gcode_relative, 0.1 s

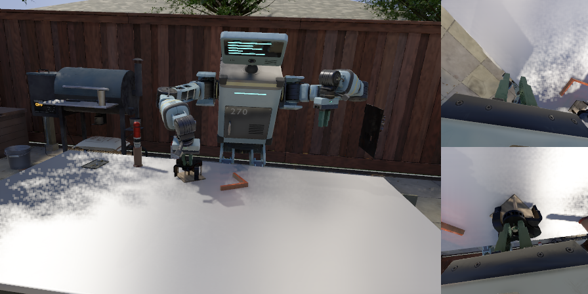R 538 -288 92, -44 1 -90, 1 -100 -1, 16. L 422 323 271, 0 0 -100, 52 -86 0, 22. Base. Camera 1757 -139 522, -96 0 -28, -2 100 5

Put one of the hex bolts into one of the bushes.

T1 G91 G1 X0.0 Y0.0 Z0.0 A0.0 B0.0 C0.0 S28.4
